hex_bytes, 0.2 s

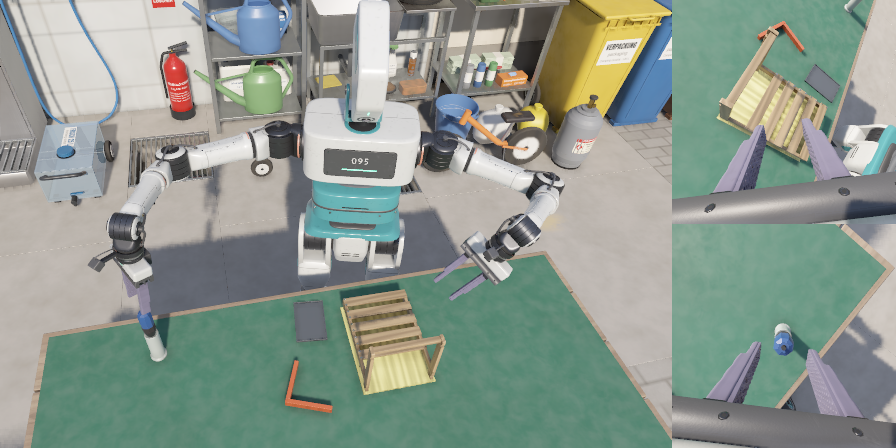R -468 1127 818, -8 99 -7, -67 0 74, 62. L 339 1081 855, -55 84 -1, -66 -43 61, 50. Base. Camera 1395, 3 71 71, 100 -4 0

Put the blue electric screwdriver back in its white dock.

done
